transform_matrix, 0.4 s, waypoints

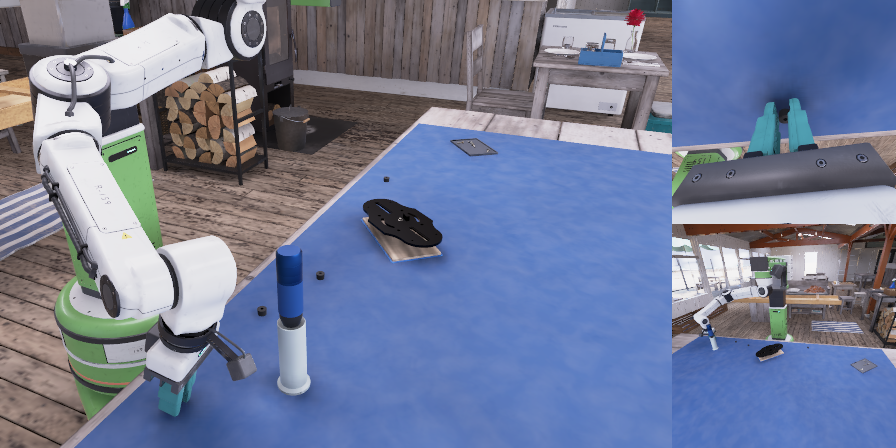R 533 -484 17, -28 -3 -96, 12 -99 -1, 16. Base. Camera 951 -876 557, -37 81 -46, 91 41 0
matrix: 0.953 0.121 -0.276 0.533 0.117 -0.993 -0.029 -0.484 -0.278 -0.005 -0.961 0.017; gripper: 0.016
base: 0.000 0.000 0.000

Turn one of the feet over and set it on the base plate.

matrix: 0.984 0.176 0.018 0.530 0.176 -0.984 0.010 -0.486 0.019 -0.007 -1.000 0.025; gripper: 0.013
